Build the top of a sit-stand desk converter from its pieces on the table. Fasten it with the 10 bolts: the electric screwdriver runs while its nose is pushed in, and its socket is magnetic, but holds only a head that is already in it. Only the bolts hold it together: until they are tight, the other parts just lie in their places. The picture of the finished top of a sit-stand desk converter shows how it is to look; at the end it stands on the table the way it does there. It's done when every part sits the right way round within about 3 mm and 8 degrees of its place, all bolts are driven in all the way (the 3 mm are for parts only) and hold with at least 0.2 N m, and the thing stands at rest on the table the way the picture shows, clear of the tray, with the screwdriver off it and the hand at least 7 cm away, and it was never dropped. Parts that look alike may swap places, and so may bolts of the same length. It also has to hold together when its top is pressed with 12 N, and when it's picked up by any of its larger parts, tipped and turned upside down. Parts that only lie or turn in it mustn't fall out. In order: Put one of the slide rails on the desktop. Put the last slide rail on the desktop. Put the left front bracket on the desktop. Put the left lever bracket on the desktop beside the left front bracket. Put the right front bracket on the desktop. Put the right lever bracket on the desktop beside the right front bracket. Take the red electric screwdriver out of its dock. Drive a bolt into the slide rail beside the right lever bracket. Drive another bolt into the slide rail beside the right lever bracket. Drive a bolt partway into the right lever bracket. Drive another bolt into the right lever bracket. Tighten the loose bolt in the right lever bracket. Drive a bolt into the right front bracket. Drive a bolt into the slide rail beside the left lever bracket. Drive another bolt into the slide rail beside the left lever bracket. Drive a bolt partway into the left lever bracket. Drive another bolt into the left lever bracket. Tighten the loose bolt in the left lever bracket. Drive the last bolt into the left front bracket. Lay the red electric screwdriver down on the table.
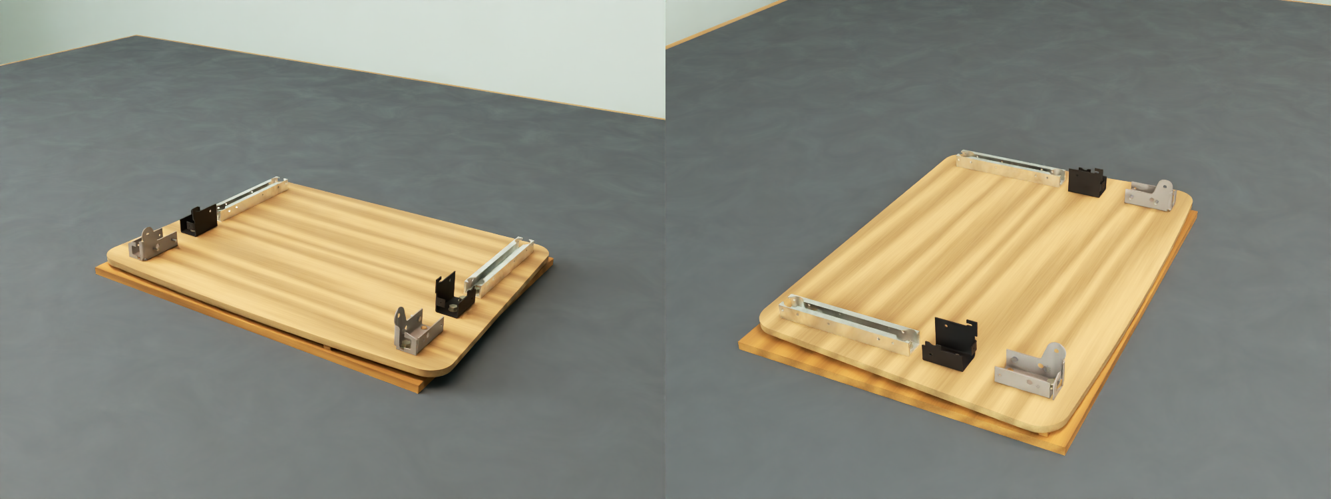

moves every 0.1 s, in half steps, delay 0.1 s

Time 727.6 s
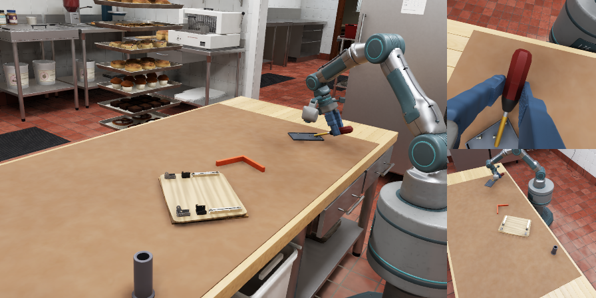C521 R635639677544587476440509421030e645536618

hold
hold
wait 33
R496496500
R492498502
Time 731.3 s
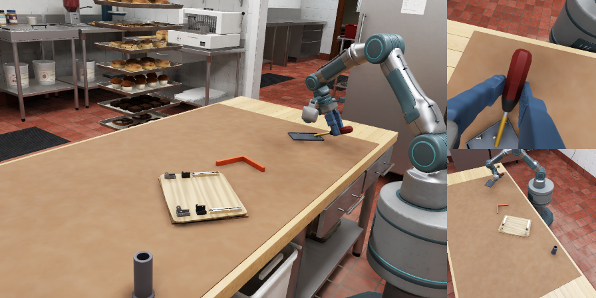C521 R635639677545586477440510421030e645536618

R489502503
R491502504
hold
hold
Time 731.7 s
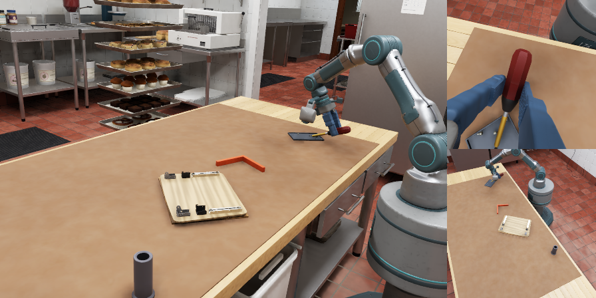C521 R633640678545586477440510421030e644538619

R501496498
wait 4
R497496498
R491498500
R489500503502500501500
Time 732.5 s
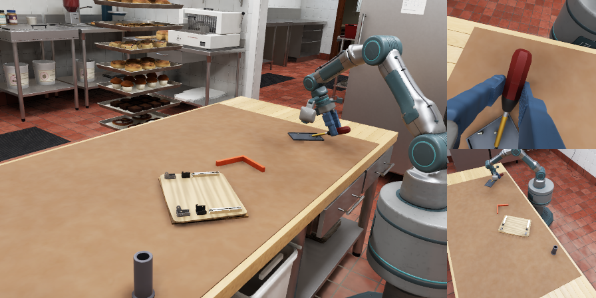C521 R632640678544586477440510421030e644538619

R493500505
R497498505
R500498504
R498498503
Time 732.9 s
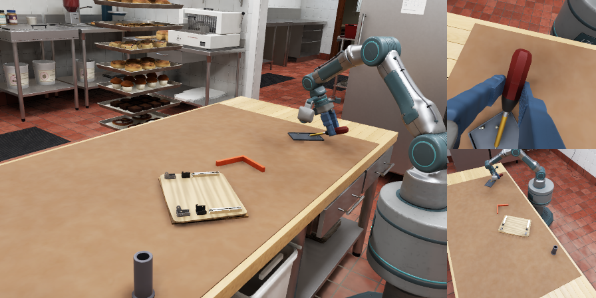C521 R631641680544587478440510421030e643539620

R496496500
R493496501500500500500
R489498503
R486498508
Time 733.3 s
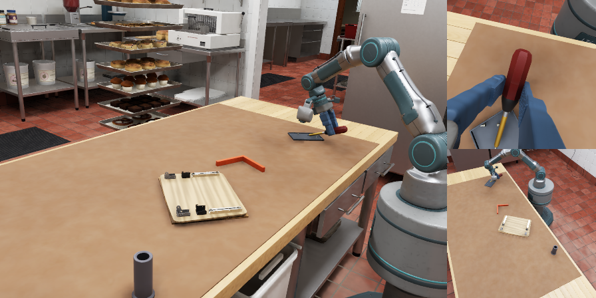C521 R630641681544587477440510421030e643540621

R483498511
R482498513
R482498513
R484498512500500500500
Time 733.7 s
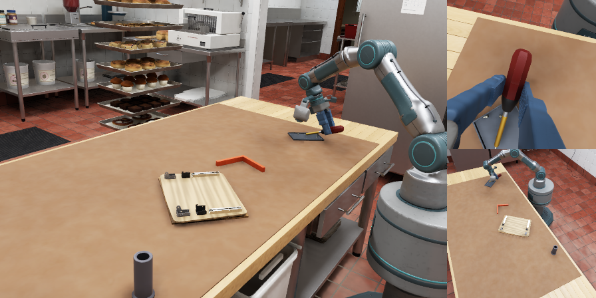C521 R626641683543588478439510421030e641543622

R488498509
R494498510500496500500
R505498512500486500500
R515496518501476498500
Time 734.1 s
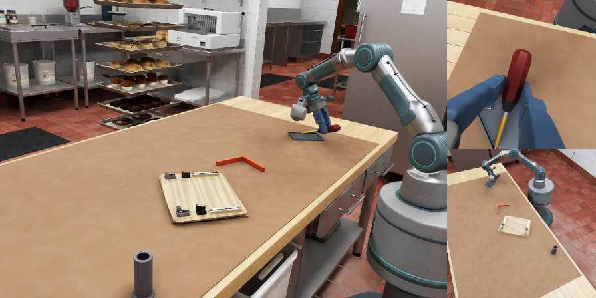C521 R623641686543588479440510420030e639545624

R520496522501472498500
R518496526500470500500
R515498527500468500500
R514496528501468498500
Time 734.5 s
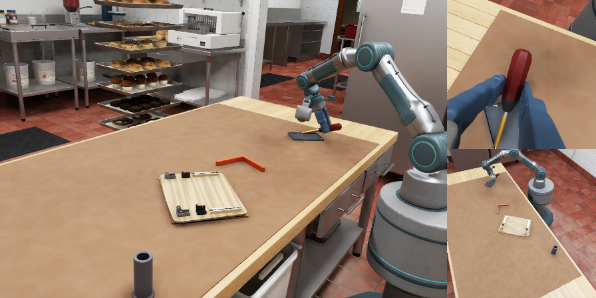C521 R627641691545588487457509410030e640544624

R511496529501468498500
R505496528500470500500
R499496522501476498500
R490496513503484499500
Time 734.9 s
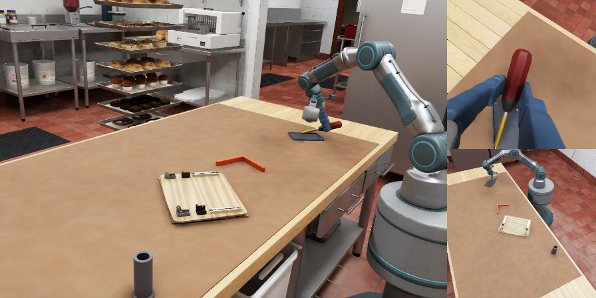C521 R629641698547588498479508403030e641544623

R482498504503492499500
R476498498
R473498494
R473498494
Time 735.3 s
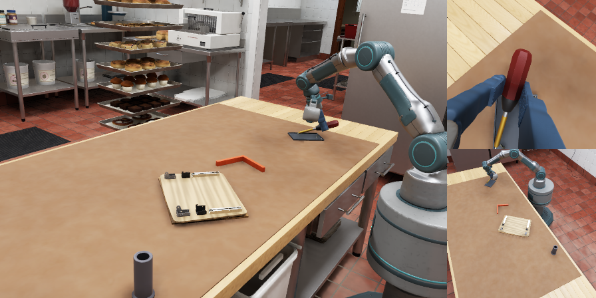C521 R625641700547588502488509401030e639544623

R475498495
R477498496500502500500
R477498496
R480498496
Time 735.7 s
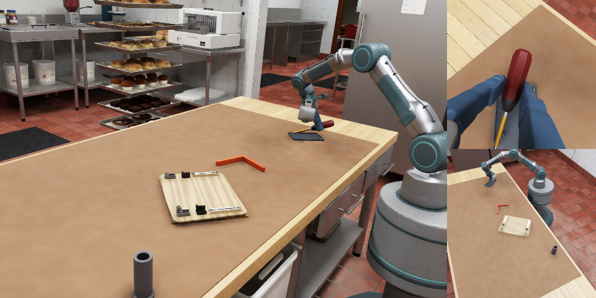C521 R620642699546589502488509401030e637546623

R484498496503504499500
R489500496
R495502497503504504500
R501502498
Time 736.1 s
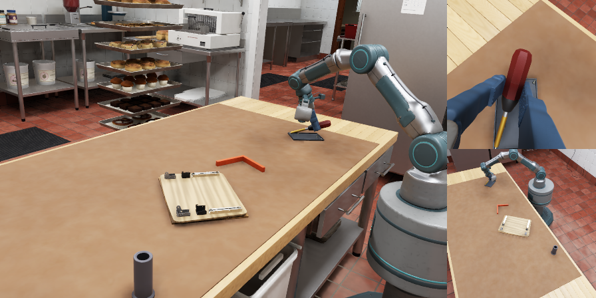C521 R616642698546589502488509401030e635547623

R501500498
hold
hold
hold
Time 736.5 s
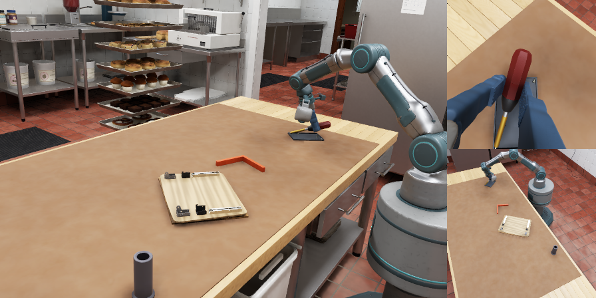C521 R616643698544590503487509401030e636546622

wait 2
R500498500505500498500
R500498500511498497500
R498498499506500497500
R497496496488508500500
R497496496479510504500
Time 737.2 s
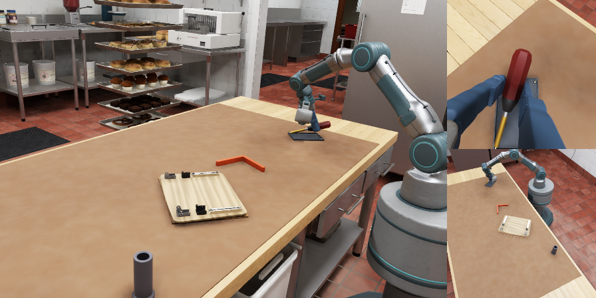C521 R616643698545589507489513401030e635545621

R498498499486506504500
R499496497
R505492496501504498500
R512488495
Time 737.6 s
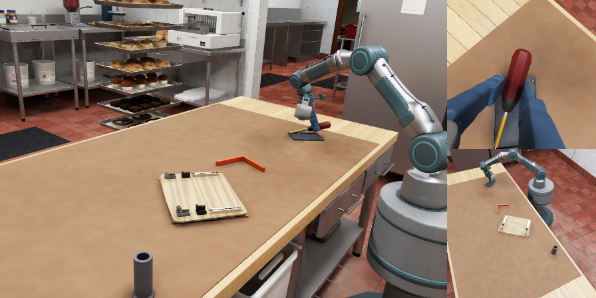C521 R616642698542591496485503401030e636549625

R524484495
R529482493
R532482492
R524484493498500499500
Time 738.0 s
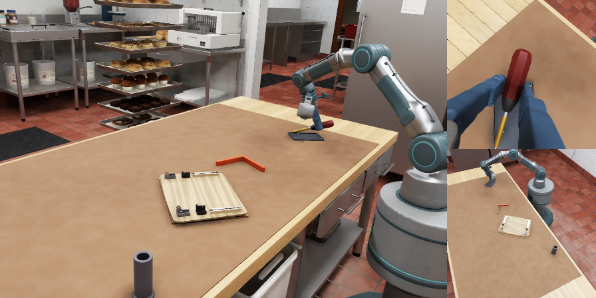C521 R620641698543590496484503401030e638546624

hold
hold
hold
R501494498
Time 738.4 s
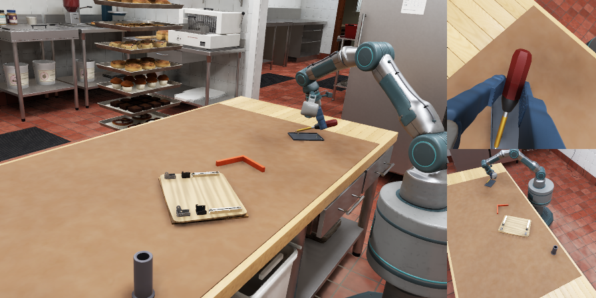C521 R623639697543590495484502401030e640544623

hold
hold
hold
hold
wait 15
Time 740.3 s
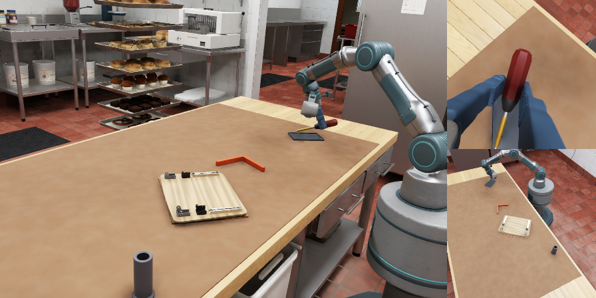C521 R623639697543590495484502401030e640544623

hold
hold
hold
hold
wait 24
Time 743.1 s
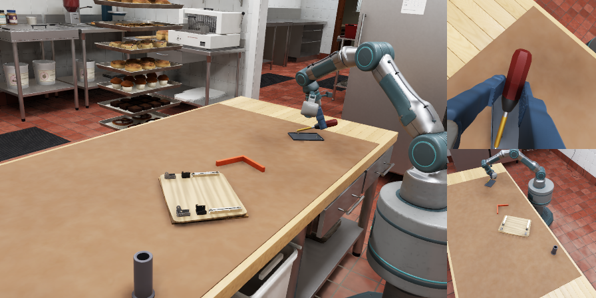C521 R623639697543590495484502401030e640544623

hold
hold
hold
hold
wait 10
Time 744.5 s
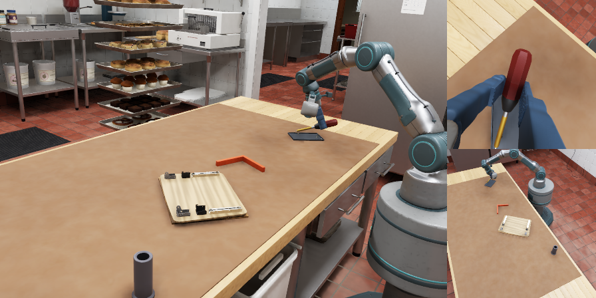C521 R623639697543590495484502401030e640544623

hold
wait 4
R500492496
R498482492
R494468483
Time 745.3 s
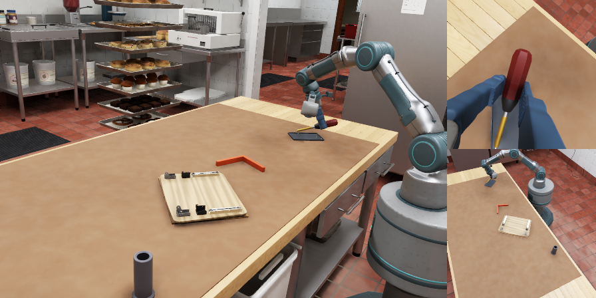C521 R623638697543590495484502401030e640544623

R486456467502492497500
R477452451503484490500
R468458439504478484500
R464468434504474481500
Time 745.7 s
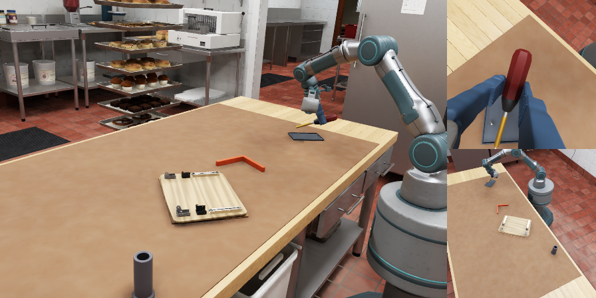C521 R620630689547588500492504400030e639538617

R459474429504470480500
R457474426506466481500
R454474422506466481500
R452474421508466482500
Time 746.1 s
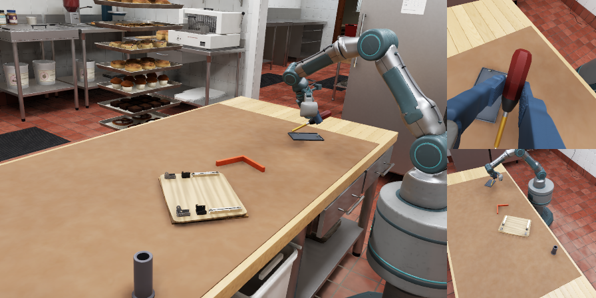C521 R611625675558580516517508402030e634532604

R451476420509466480500
R447476418511466481500
R446476417511466484500
R445476414511466484500
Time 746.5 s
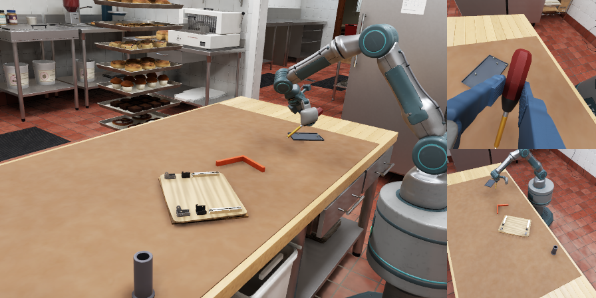C521 R599621658562569537543511410030e629527590

R441478412511466484500
R440480414513466484500
R441482417514466487500
R443484418513468489500
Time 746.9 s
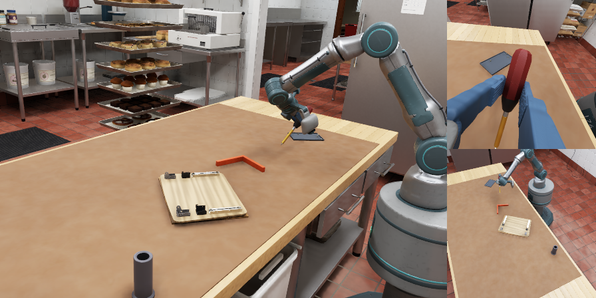C521 R586617640556557559566512426030e624525576

R444484412514466487500
R441486405516464488500
R438484401516464488500
R436482400517464491500
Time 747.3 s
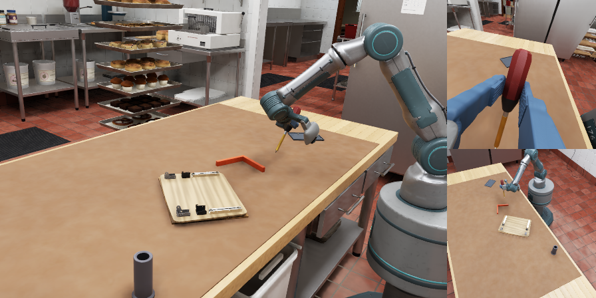C521 R573614621543545578584513447030e620526563

R436484398517464491500
R437484396517462494500
R437484396517462494500
R441484396517462494500
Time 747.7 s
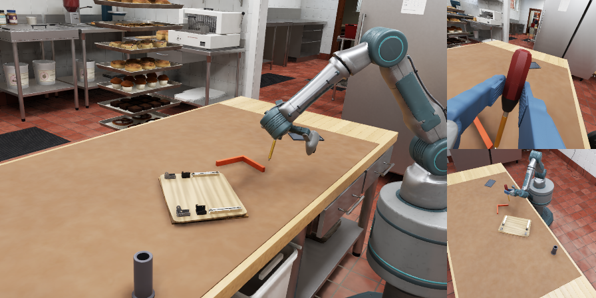C521 R558611599521532592596512474030e617528549

R446486399516464495500
R448488400515464497500
R446488396517464498500
R443488388517462498500
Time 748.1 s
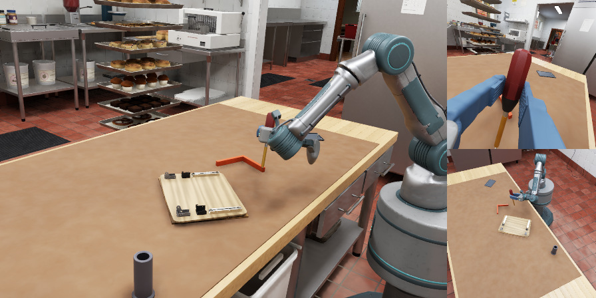C521 R546608576496520598600510502030e616531535

R445488385519460499500
R447488381518458501500
R449490382518458501500
R451492383518460501500
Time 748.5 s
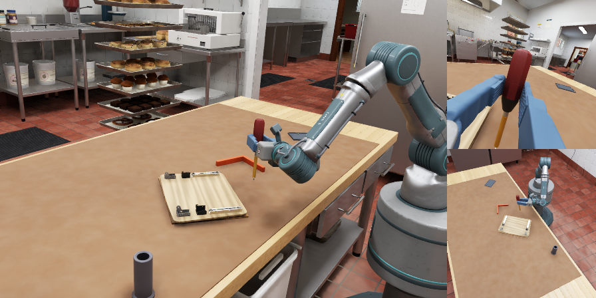C521 R533607551468507594595507532030e615536523

R453492382517458503500
R455492383516458504500
R459492393514460503500
R465496407512466502500
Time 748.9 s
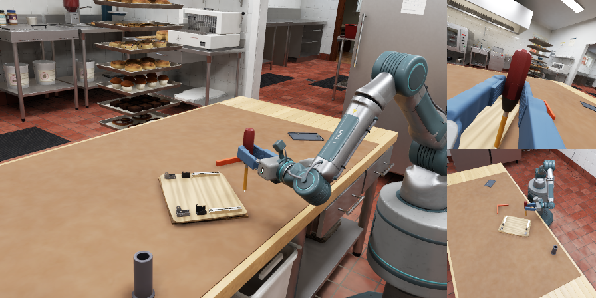C521 R523606526441495581581502559030e616541512

R477500439508476502500
R489510471503488502500
R497516494
R500516500
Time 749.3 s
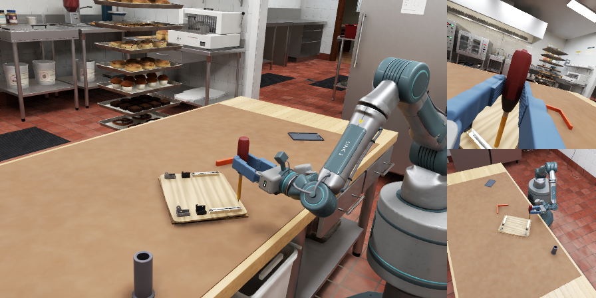C521 R519608514430491571571500570030e616544507

R503512502
R503508502
hold
hold
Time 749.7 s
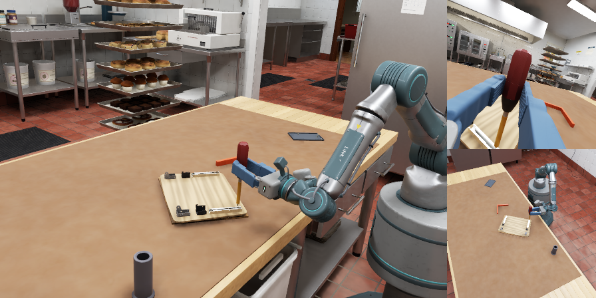C521 R519611514430491571571500570030e615546506

hold
hold
hold
hold
hold
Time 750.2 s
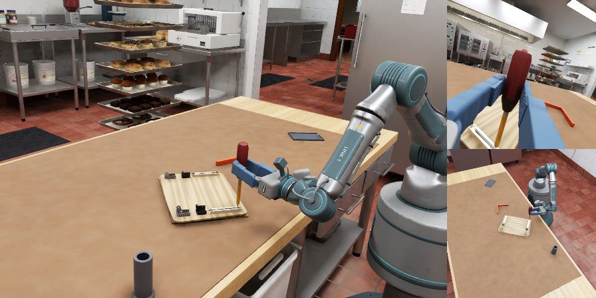C521 R518611514430491571572500570030e615546506

hold
hold
hold
hold
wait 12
